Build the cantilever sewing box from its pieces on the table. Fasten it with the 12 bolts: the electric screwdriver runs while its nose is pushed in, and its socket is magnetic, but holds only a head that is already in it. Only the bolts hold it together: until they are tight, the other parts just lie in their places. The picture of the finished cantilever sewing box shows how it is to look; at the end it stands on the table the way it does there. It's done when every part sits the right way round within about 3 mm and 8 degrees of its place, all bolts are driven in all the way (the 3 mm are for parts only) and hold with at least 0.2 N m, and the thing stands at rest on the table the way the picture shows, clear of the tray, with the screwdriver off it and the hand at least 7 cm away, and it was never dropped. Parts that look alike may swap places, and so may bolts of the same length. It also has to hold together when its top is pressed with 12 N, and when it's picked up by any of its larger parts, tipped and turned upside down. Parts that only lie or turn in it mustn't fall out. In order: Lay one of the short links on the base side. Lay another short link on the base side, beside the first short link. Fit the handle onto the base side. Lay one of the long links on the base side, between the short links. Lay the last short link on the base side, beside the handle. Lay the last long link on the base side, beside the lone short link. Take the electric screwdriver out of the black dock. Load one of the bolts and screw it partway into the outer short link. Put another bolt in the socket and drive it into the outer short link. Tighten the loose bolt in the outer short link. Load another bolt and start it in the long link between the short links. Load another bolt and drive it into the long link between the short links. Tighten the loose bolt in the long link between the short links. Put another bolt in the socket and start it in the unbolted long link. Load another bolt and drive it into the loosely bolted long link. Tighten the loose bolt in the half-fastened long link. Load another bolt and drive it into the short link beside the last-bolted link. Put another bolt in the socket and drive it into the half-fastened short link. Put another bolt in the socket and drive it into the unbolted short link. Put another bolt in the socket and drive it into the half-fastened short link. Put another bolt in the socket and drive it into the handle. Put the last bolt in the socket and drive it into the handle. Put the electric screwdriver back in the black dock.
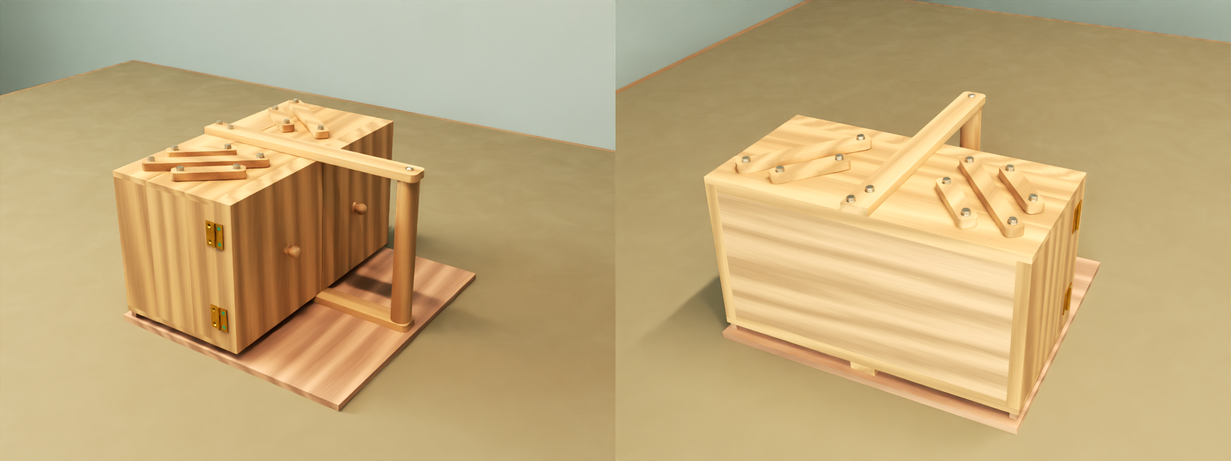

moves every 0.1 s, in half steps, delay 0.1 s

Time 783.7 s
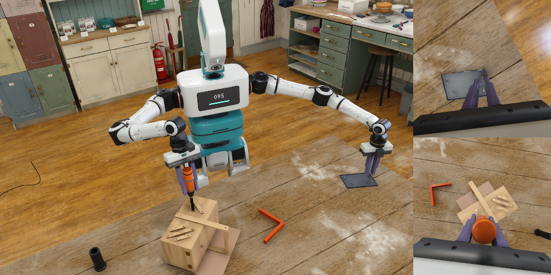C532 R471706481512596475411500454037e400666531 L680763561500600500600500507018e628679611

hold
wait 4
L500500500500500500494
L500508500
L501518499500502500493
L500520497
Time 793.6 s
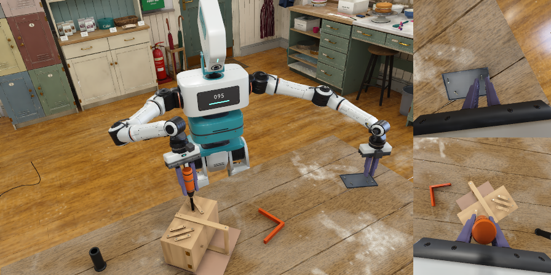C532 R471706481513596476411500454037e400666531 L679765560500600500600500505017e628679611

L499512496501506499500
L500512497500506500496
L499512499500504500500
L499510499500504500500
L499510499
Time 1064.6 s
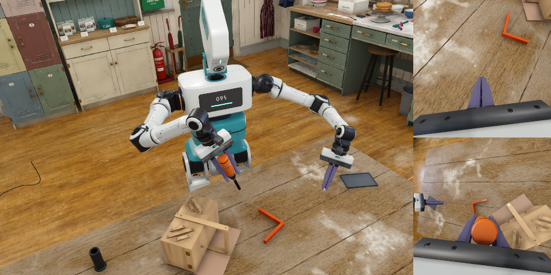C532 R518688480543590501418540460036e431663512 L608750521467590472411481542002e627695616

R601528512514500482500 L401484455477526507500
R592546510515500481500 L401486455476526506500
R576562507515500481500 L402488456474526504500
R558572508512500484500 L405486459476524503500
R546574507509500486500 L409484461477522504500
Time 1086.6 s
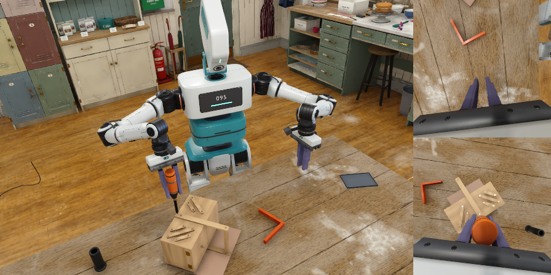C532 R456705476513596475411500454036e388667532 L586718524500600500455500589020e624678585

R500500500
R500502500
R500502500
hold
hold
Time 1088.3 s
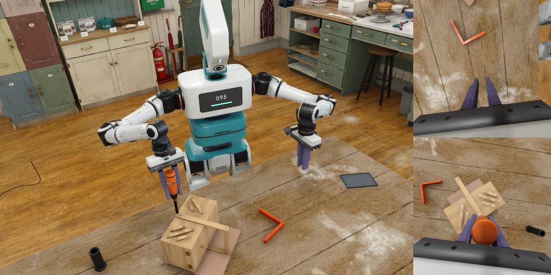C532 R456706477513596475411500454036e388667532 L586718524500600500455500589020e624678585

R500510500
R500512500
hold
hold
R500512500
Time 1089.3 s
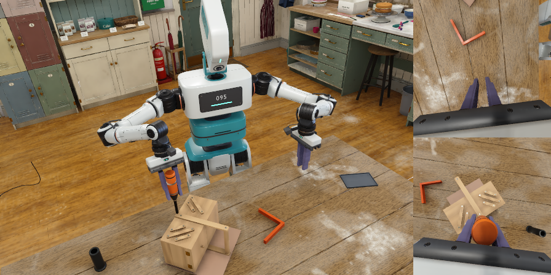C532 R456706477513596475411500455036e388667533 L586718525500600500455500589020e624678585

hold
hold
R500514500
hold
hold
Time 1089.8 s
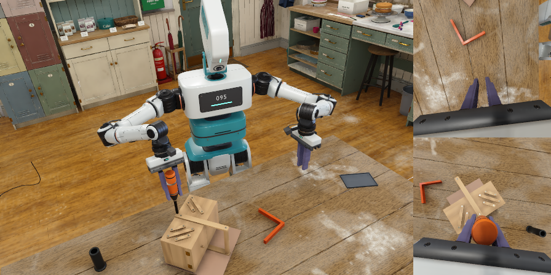C532 R456707477513596475411500455036e388668533 L586718525500600500455500589020e624678585

hold
hold
hold
Re506526498
hold
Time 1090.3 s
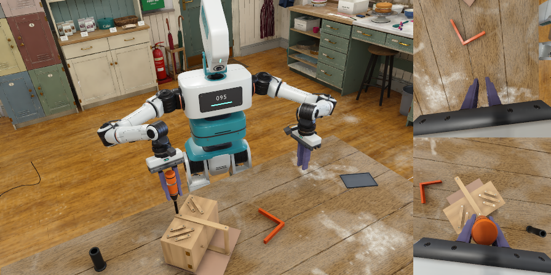C532 R456707477513596475411500455036e388669532 L586718525500600500455500589020e624678585

hold
R500514500
hold
hold
hold
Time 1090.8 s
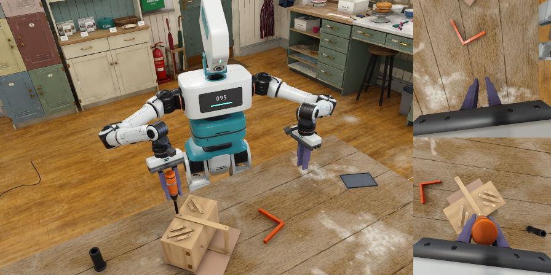C532 R456707477513596475411500455036e388670532 L586718525500600500455500589020e624678585

hold
hold
hold
hold
R500514500
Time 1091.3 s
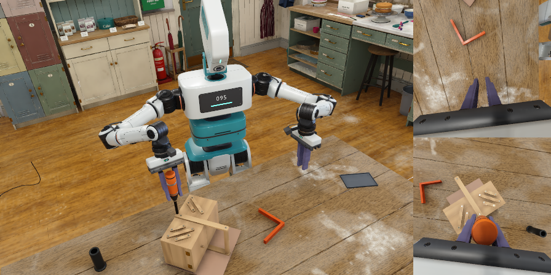C532 R456707477513596475411500455036e388671532 L586718525500600500455500589020e624678585

hold
hold
hold
hold
hold
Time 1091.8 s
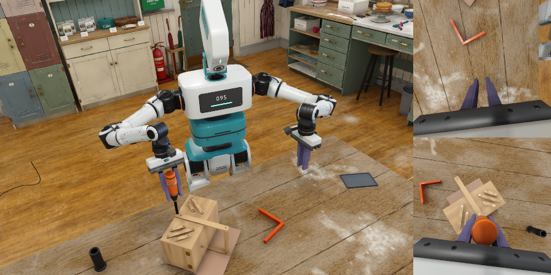C532 R456707477513596475411500455036e388671532 L586718525500600500455500589020e624678585

hold
R500514500
hold
hold
hold
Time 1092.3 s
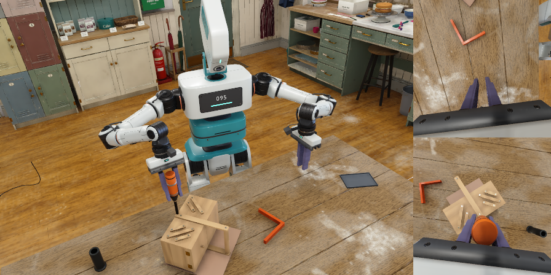C532 R456708477513596475411500455036e388671532 L586718525500600500455500589020e624678585

hold
hold
R500514500
hold
hold
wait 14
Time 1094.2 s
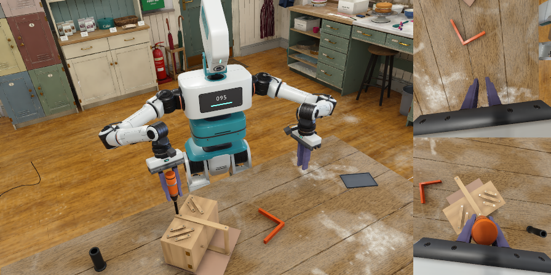C532 R456708477513596475411500455036e388671532 L586718525500600500455500589020e624678585

hold
hold
hold
hold
hold
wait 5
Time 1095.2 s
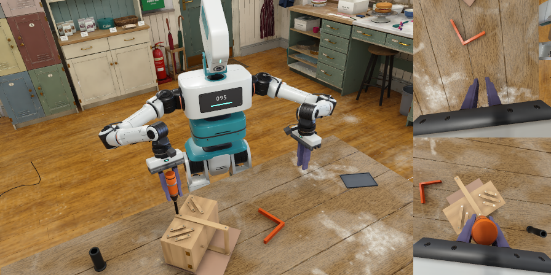C532 R456708477513596475411500455036e388671532 L586718525500600500455500589020e624678585

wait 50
R500512500
R500500500
R500488500
R500478500
R494466500500502500500
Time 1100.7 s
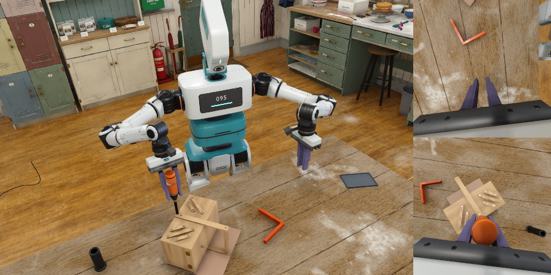C532 R456706476513596475411500454036e389670532 L586718524500600500455500589020e624678585

R476456494500508500500
R455462486503516500500
R432482475503526500500
R414500467503532500500
R404508465501536501500
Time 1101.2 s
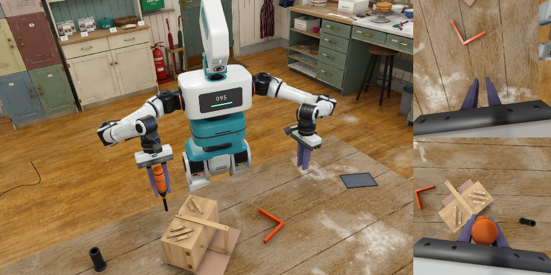C532 R441699471508597476404501472036e386667534 L586718524500600500455500589020e624678585

R401512465501536501500
R403512466501536501500
R403510466501536501500
R403510466500536503500
R403510466499536501500
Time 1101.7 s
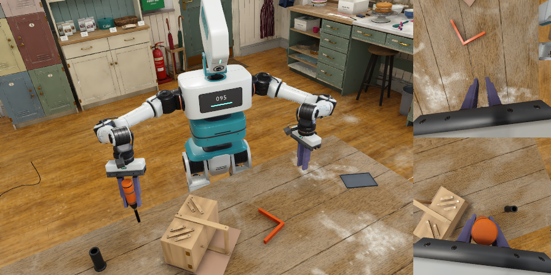C532 R414703461499597476400501506036e382666538 L586718524500600500455500589020e624678585

R401508467499536501500
R400504469497536503500
R403506469496536504500
R408510469497534503500
R417512470497532503500
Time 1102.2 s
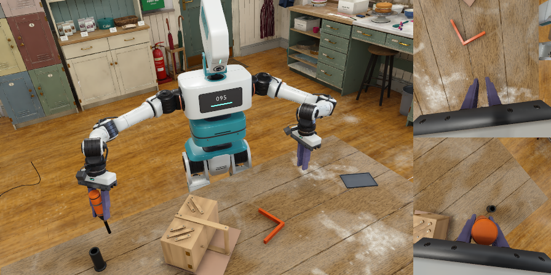C532 R387706452490597477408500539036e382666538 L586718524500600500455500589020e624678585

R428516473496528504500
R447524480494520502500
R468530488496512501500
R485528495
R497520500
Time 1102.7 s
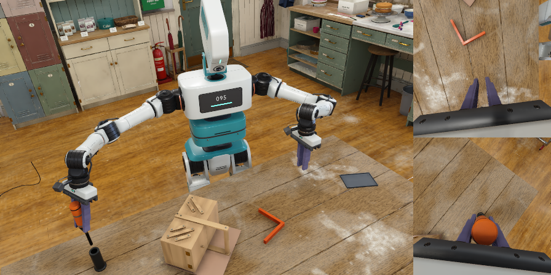C532 R374713447485596476416500554036e384667536 L586718524500600500455500589020e624678585

R501508501500500500500
hold
R503496500
hold
hold
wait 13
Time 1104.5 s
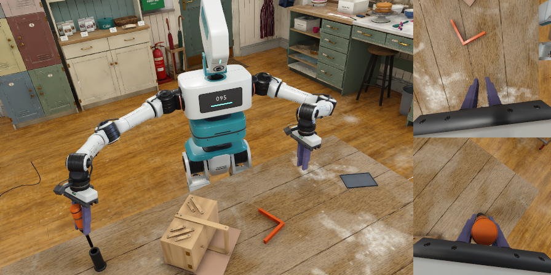C532 R374715447485596476416500554036e384668536 L586718524500600500455500589020e624678585

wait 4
R501498501
R501504501
R501508501
R501508501
R501506501
R503506500
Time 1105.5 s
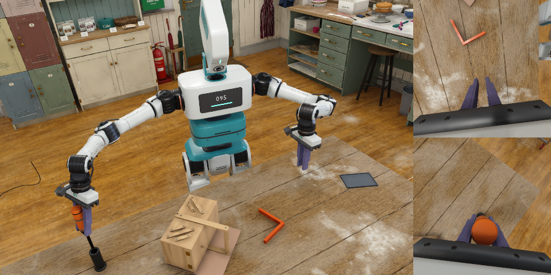C532 R374717447485596477416500554036e383668537 L586718524500600500455500589020e624678585

R503508500
R503510500
R501510501
R500508503
R499506501
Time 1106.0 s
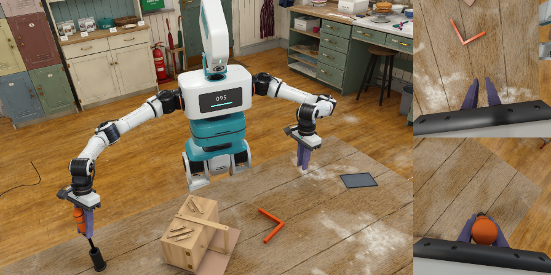C532 R374720447485596477416500554036e383669537 L586718524500600500455500589020e624678585

R500506500
R501508499
R501508499
R500508500
R500508500
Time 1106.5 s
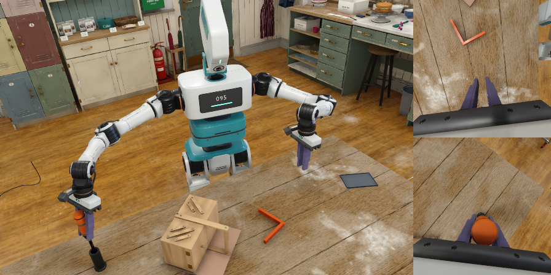C532 R374723447485596477416500554036e383670538 L586718524500600500455500589020e624678585

R500508500
R501506501
R500504503
R499502501
hold
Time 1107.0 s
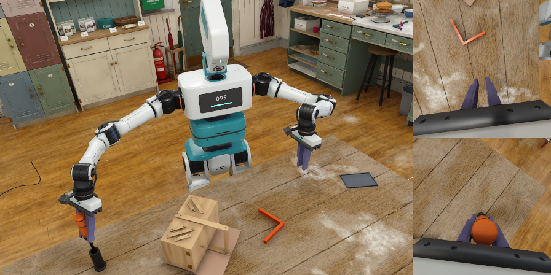C532 R374726447485596476416501554036e383671538 L586718524500600500455500589020e624678585

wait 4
R501498501
R501508501
R501522501
R500532500
R500534500
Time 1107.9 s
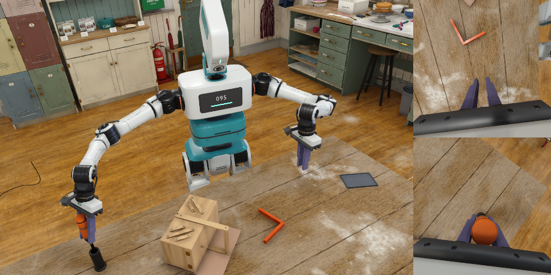C532 R374729447485596476416500554036e383672538 L586718524500600500455500589020e624678585

R501536501
R503532500
R503526500
R500516500
R500508500
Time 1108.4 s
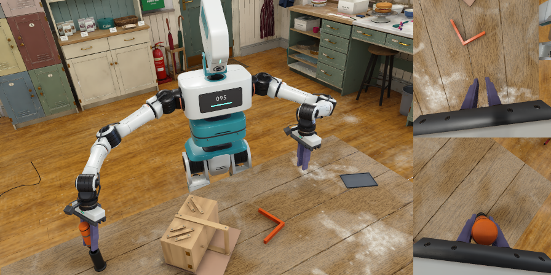C532 R375739447485596476416500554036e383675539 L586718524500600500455500589020e624678585

hold
hold
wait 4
R501500501
R501504501
R500508500
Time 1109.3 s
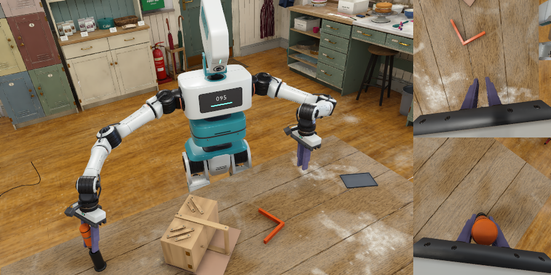C532 R375740447485596476416500554036e383675539 L586718524500600500455500589020e624678585

R500508500
R500506500
R499506501
R499506501
R501506501
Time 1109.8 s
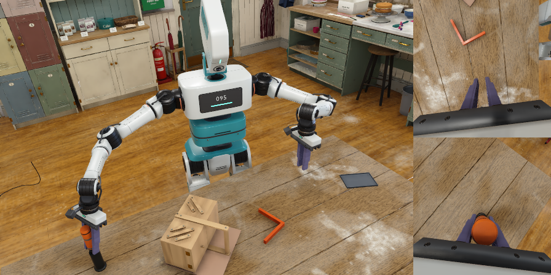C532 R374743447485596476416500554036e383676539 L586718524500600500455500589020e624678585

R501504501
R501504501
R501506501
R501496501500500500500
hold
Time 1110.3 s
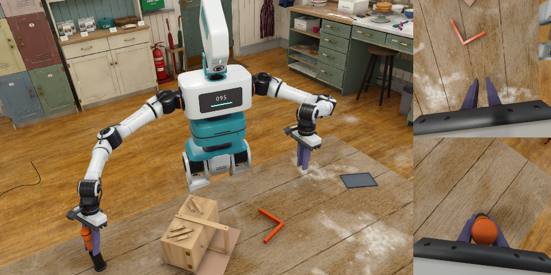C532 R374744447485596476416500554036e383677539 L586718524500600500455500589020e624678585

hold
hold
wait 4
R501500501501500499526
R503500503
hold
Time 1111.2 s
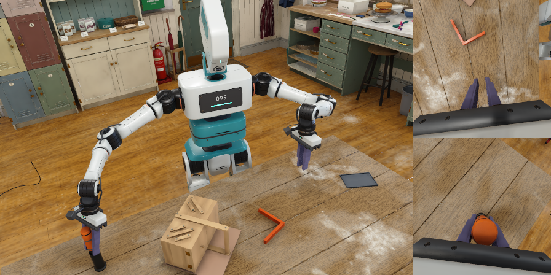C532 R374744447485596476416501554036e383677539 L586718524500600500455500589020e624678585

hold
hold
hold
R499500499
R500486500
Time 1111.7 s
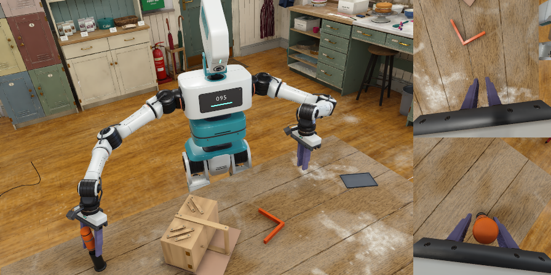C532 R374744447486596477416501554062e383677539 L586718524500600500455500589020e624678585

R500468500
R497446500
R499430501
R500418500
R501414499
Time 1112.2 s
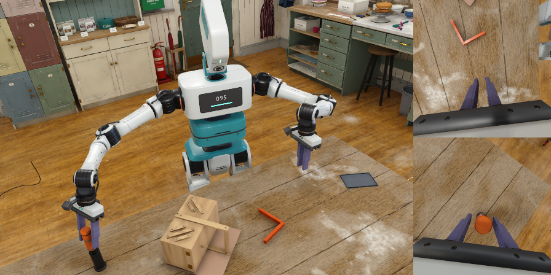C532 R374728447485596476416501554062e382672538 L586718524500600500455500589020e624678585

R501420499
R501428501
R500440503
R499452501
R499466499501500501500
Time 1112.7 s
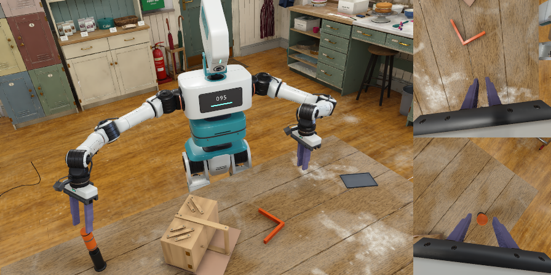C532 R374709448486596476416501554062e384666536 L586718524500600500455500589020e624678585

R501478499
R501490499
hold
hold
R500500500
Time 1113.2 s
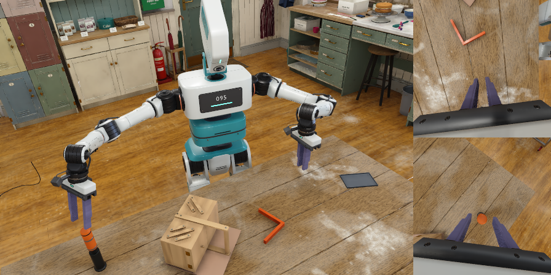C532 R375706447485596477416500554062e385664535 L586718524500600500455500589020e624678585

hold
hold
hold
hold
hold
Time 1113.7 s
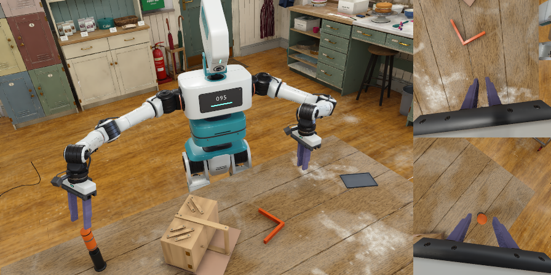C532 R375706447485596477416500554062e385664535 L586718524500600500455500589020e624678585

done
